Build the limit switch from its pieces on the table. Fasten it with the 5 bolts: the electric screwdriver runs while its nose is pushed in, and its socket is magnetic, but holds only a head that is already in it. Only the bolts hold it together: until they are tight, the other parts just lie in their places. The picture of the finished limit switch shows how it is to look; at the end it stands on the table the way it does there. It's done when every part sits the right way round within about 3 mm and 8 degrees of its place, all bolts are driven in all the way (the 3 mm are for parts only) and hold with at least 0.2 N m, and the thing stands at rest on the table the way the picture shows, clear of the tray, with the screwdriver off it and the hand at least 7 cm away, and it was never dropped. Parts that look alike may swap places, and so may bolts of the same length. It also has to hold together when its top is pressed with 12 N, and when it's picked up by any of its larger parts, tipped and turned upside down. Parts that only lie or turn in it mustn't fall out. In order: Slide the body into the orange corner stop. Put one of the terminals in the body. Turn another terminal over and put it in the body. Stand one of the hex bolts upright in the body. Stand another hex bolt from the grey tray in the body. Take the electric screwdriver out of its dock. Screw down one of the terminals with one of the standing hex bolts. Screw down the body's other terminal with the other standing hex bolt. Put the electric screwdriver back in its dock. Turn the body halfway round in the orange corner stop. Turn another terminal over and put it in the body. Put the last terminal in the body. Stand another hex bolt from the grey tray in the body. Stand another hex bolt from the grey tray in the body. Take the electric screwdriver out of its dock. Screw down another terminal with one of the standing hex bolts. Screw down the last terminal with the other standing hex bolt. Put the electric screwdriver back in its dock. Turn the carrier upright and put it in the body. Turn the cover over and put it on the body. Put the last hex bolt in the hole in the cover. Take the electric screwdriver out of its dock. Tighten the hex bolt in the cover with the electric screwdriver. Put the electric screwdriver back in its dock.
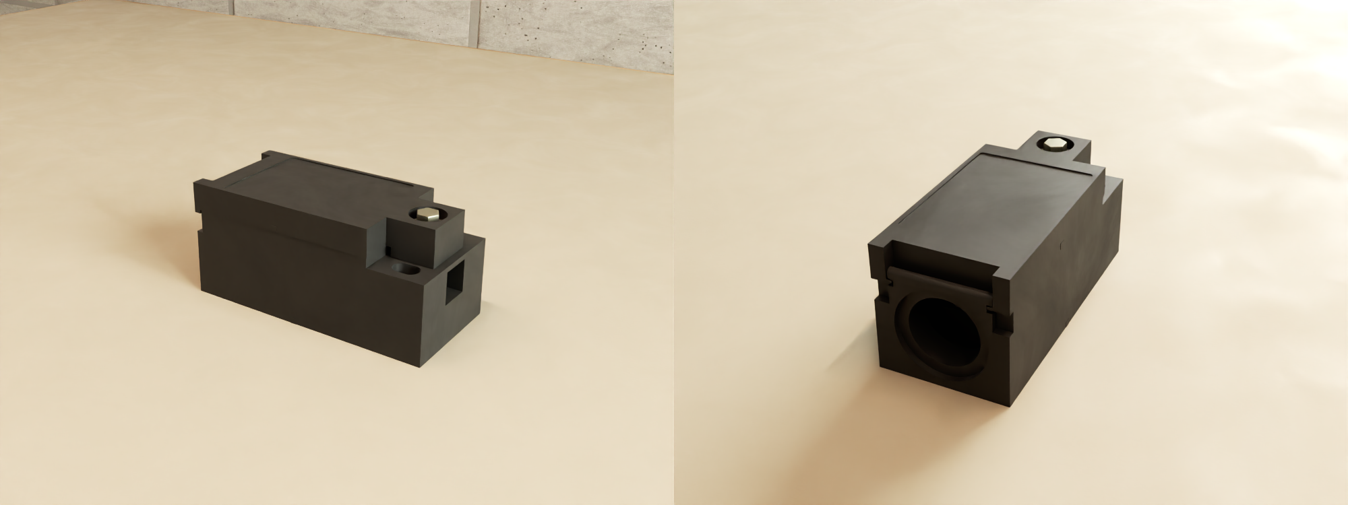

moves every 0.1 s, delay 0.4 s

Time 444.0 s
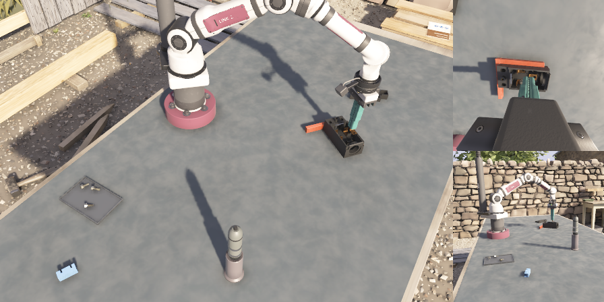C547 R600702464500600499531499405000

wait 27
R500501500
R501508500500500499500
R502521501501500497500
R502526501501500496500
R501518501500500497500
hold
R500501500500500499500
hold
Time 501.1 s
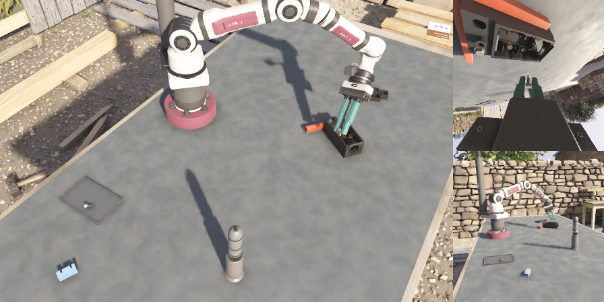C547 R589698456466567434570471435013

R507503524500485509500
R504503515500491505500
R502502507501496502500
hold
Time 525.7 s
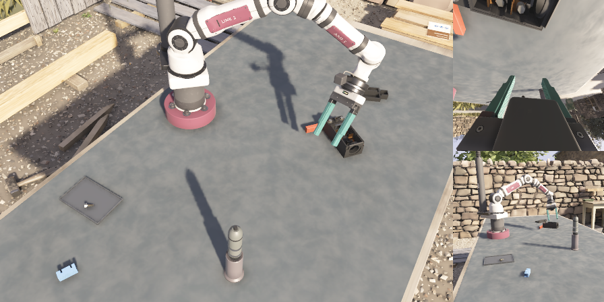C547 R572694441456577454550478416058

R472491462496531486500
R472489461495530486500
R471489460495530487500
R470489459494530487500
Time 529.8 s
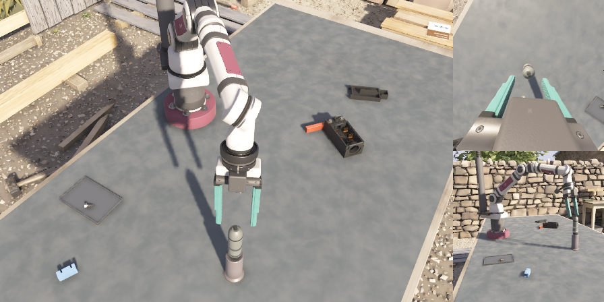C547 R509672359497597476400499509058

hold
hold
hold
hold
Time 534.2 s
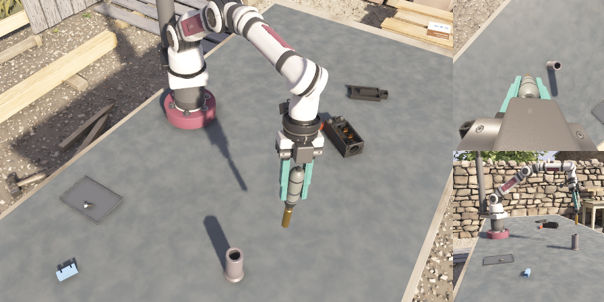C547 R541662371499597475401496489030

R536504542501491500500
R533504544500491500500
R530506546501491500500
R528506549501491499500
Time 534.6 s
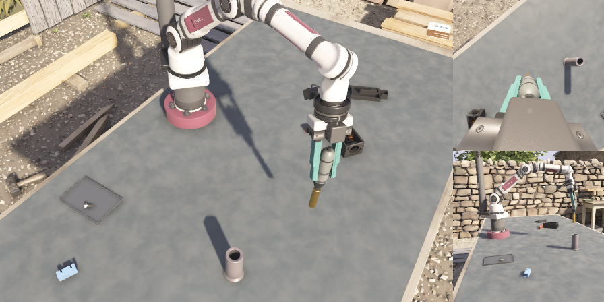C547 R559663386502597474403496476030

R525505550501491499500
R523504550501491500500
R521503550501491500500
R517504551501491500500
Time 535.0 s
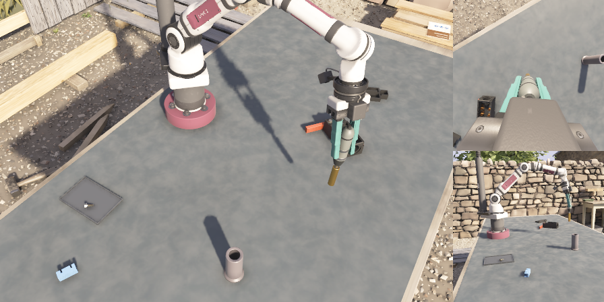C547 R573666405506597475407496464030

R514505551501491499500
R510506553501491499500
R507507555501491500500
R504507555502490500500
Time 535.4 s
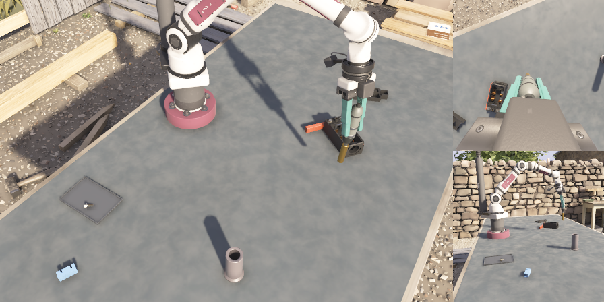C547 R584668426509597476412496452030

R502507555502490500500
R499506550502491500500
R497505542502493500500
R497504531501495500500
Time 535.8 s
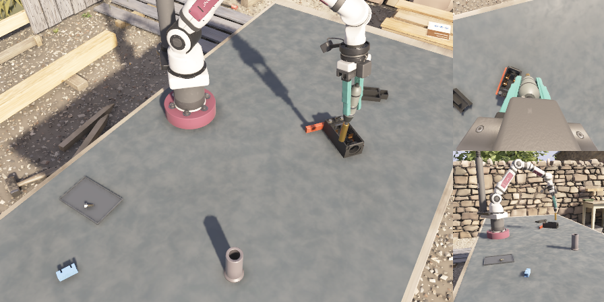C547 R588671449513596477420497441030

R498502520501496500500
R498501510
hold
hold
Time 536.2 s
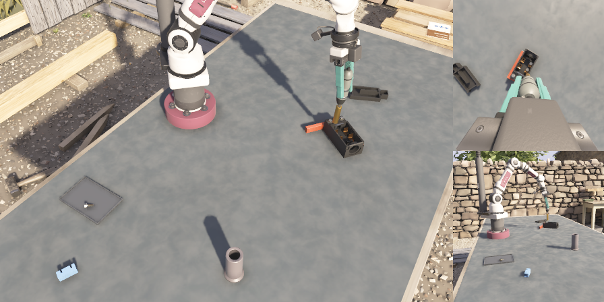C547 R589674470517597481428499431030

hold
hold
hold
hold
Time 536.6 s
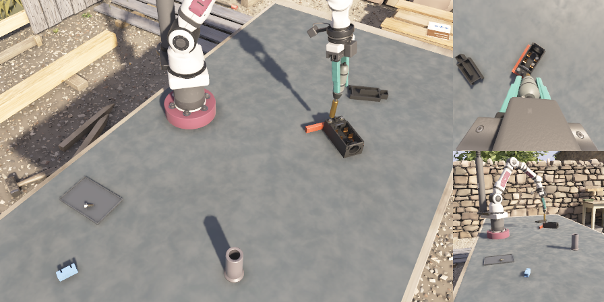C547 R588675475517597482430499428030

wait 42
R500501501
R501506502
R501510502
R500510501500500501500
R499507500
R500504500
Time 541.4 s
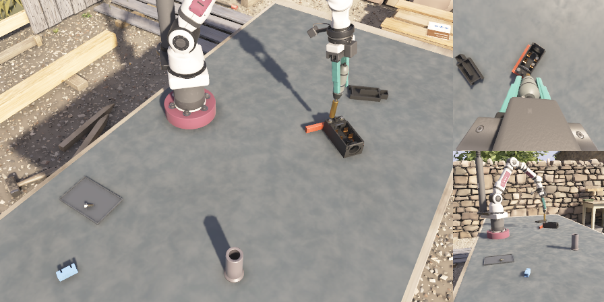C547 R588675475517597482430499428030

R500503500
R500503500
R499504500
R499505500
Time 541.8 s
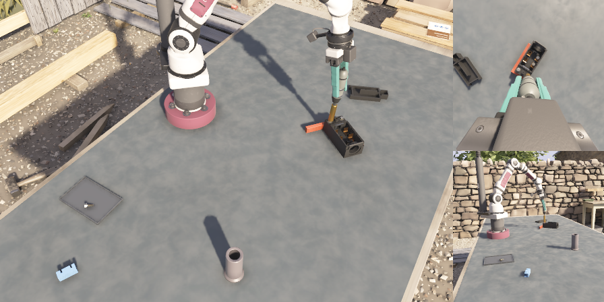C547 R588679476516597482430499428030

R500505500
hold
hold
hold
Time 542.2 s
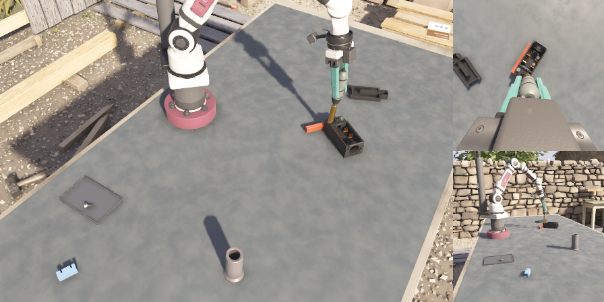C547 R588680476517597482430499428030

hold
hold
hold
hold
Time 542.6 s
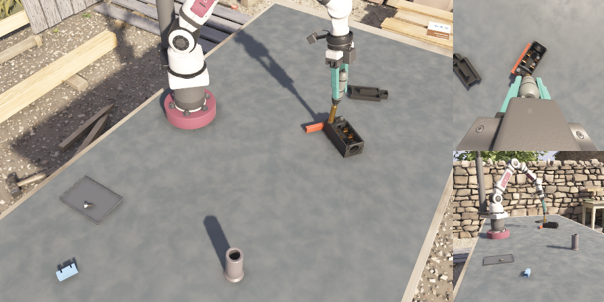C547 R588680476517597482430499428030

hold
hold
hold
hold
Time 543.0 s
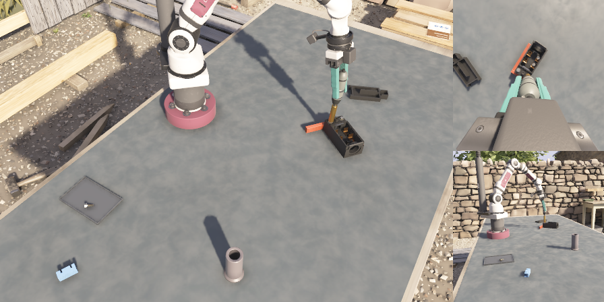C547 R588680476517597482430499428030

hold
hold
hold
hold
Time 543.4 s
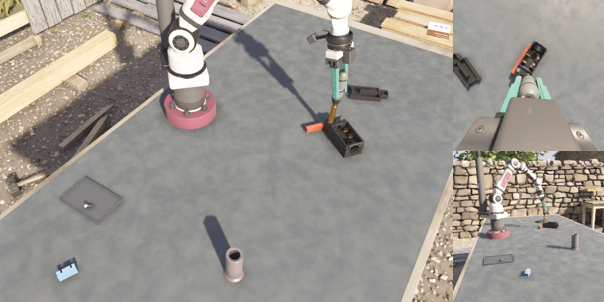C547 R588680476517597482430499428030

R499499500
R499492500
R499489500
R500491500
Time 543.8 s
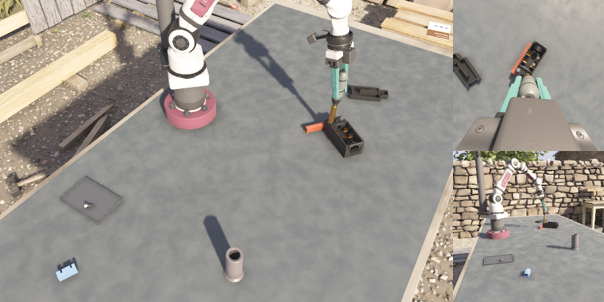C547 R588680476517597482430499428030

hold
hold
hold
hold
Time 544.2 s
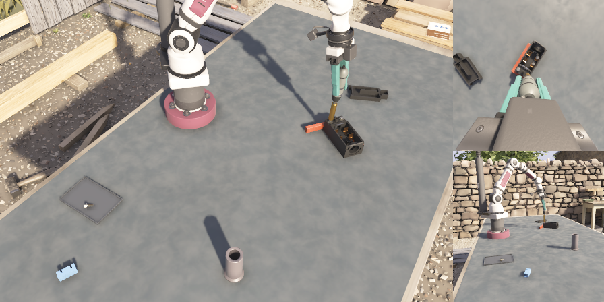C547 R588677476516597482430499428030

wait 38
R500501500
R500502499501500500500
R500504499
R501505499
R500505500
R500504500
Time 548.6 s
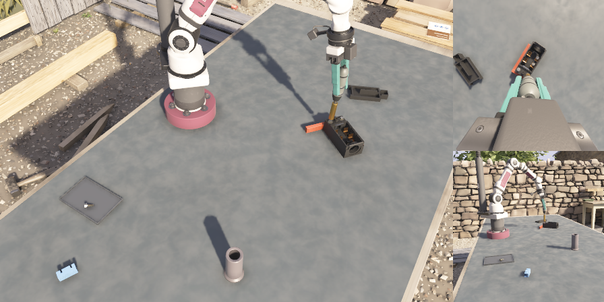C547 R588677476516597482430499428030

R500503500
R500502500
R499502500
R500503500
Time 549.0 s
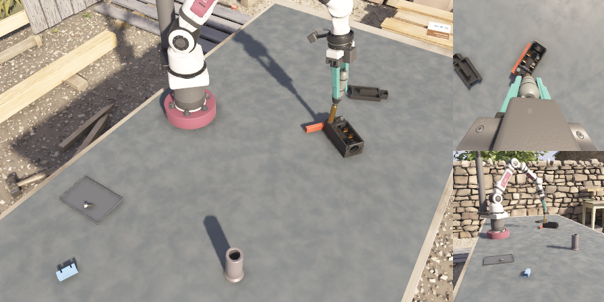C547 R588679475516597483430499428030

R500502500
R500502500
hold
hold
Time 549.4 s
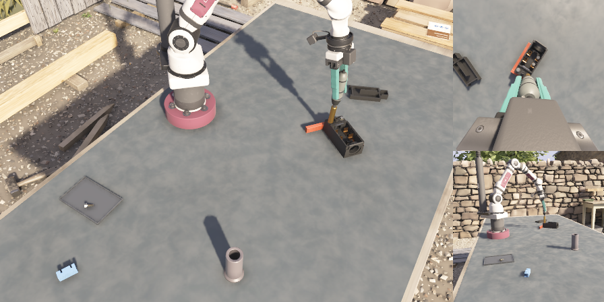C547 R588681475516597483430499428030

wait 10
R500501500
R500497500
R500492500
R502486499
R505482497
R512484492
R518489488
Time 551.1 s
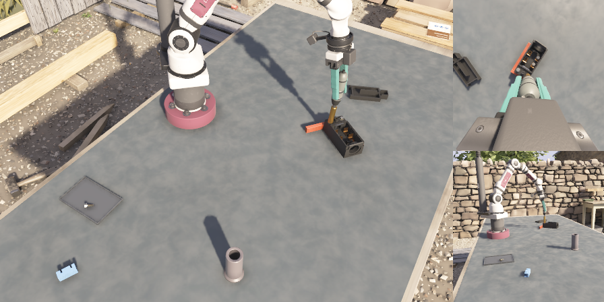C547 R588680475516597483430499428030

R522496486
R523501485
R518506488
R512509492
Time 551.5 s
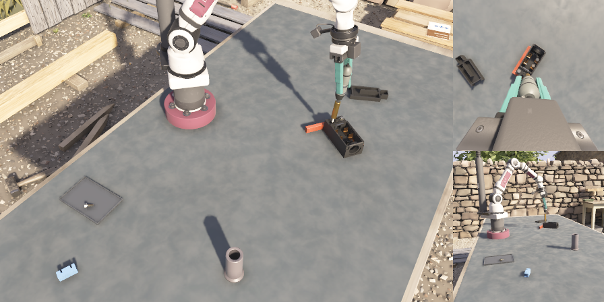C547 R591674474516597483430499428030

R506509496
R501506499
R500503500
hold
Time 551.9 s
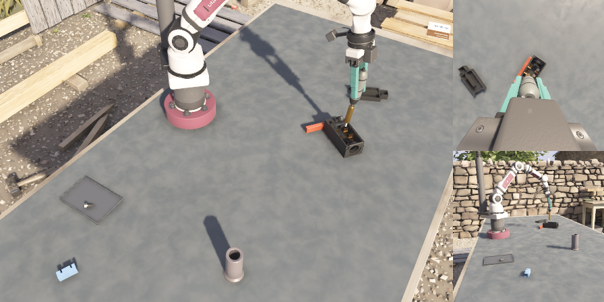C547 R599675468516597483430499428030

hold
hold
hold
hold
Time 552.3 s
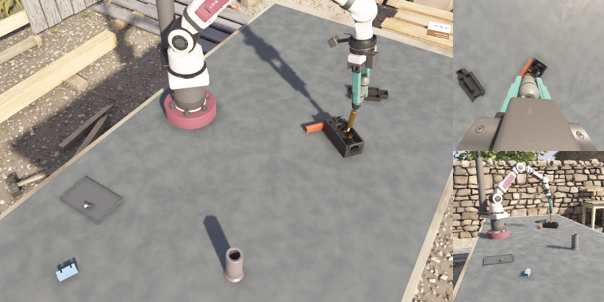C547 R601678467516597483430499428030

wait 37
R500501500
R499505500
R499509500500500499500
R500507499
hold
hold
hold
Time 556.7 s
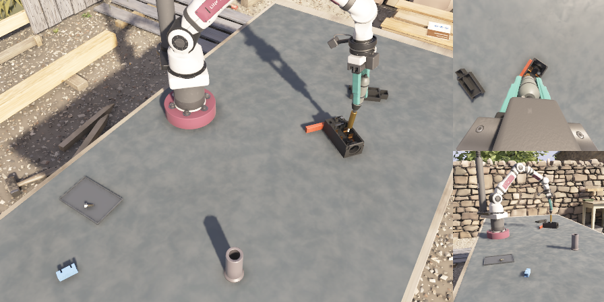C547 R601679467516597483430499428030

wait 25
R500500500
R500501500
R500502500
R500501501
R500500502
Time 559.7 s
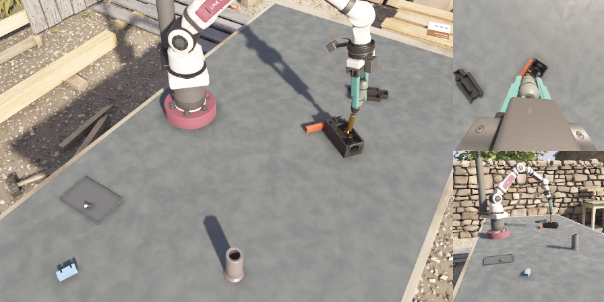C547 R601681467517597483430500428030

R500501502
R500501501
R500501500
R500503500
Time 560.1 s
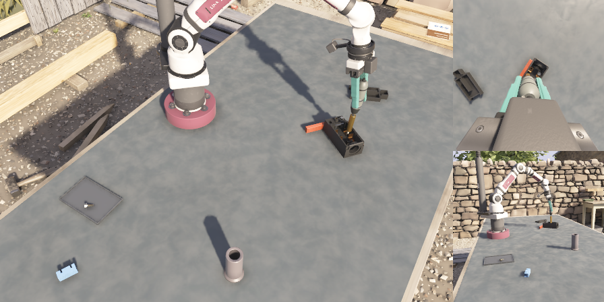C547 R601681467517597483430500428030

R500503500
R500502500
R500502500
R499501499
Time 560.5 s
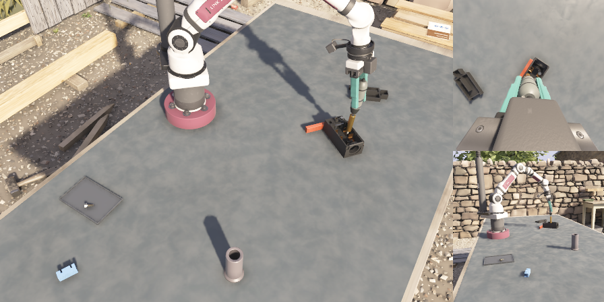C547 R601682467517597483430500428030

hold
R500499499
R501499500500500500500
hold
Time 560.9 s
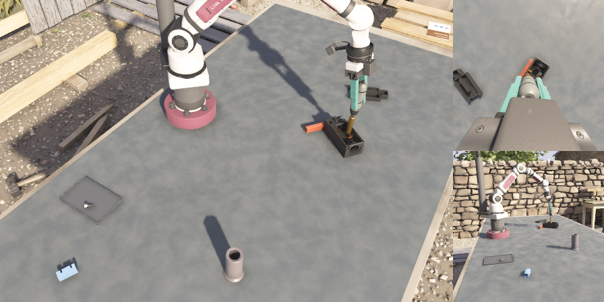C547 R601683467517597483430500428030

hold
hold
hold
R499500500
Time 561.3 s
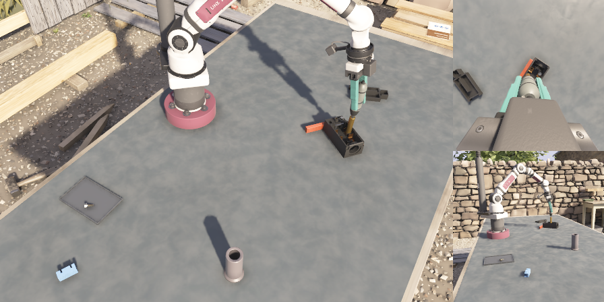C547 R601683467517597483430500428030

hold
hold
hold
hold
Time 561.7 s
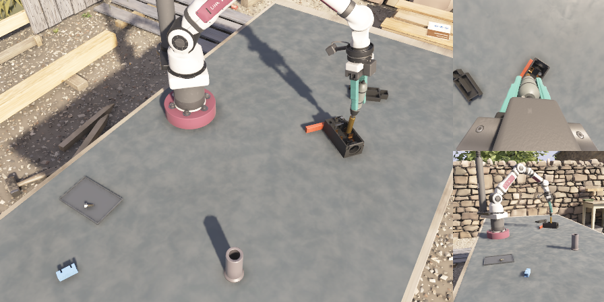C547 R601683467517597483430500428030

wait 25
R500501500
R500502500
R500503501
R501503500
R501505500500500501500
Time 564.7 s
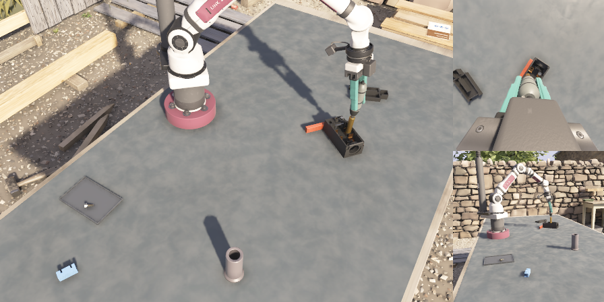C547 R601684467517597483430500428030

R501506500500500502500
R501505501499500501500
hold
R500504500
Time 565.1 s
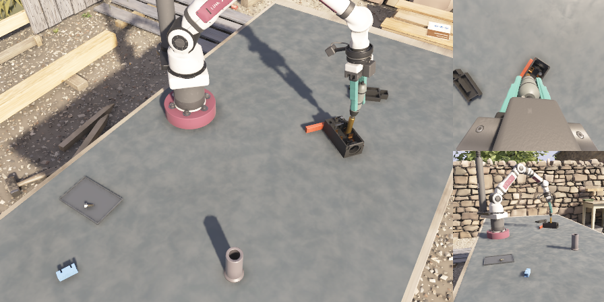C547 R601684467517597483430500428030

R500505499
R500505500
R500505500
hold
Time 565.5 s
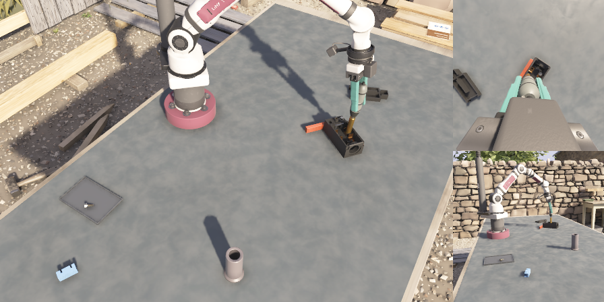C547 R601685467516597483430499428030

R500506500
hold
hold
R500506500
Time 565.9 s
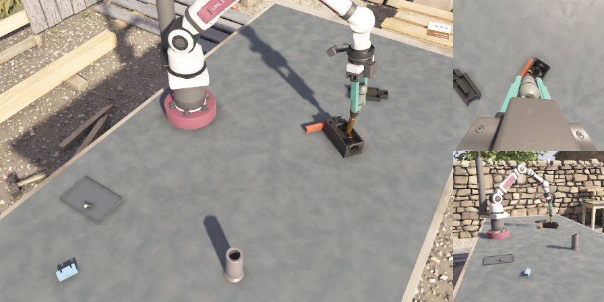C547 R601685467516597483430499428030

hold
R500507500
hold
hold
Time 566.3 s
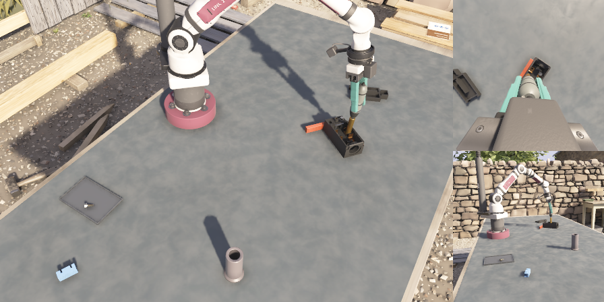C547 R601686467516597483430498428030

R499507499
hold
R500508500
R500508500
